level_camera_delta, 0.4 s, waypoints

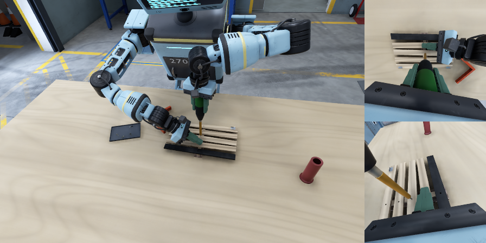R 21 727 601, 78 59 -20, -25 0 -97, 0. L 29 566 640, 0 100 -1, -90 0 45, 37. Base. Camera 767, -5 70 71, 100 7 0

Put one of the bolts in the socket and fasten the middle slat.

R500500500500500500501 L501506499500500500463 B500500500
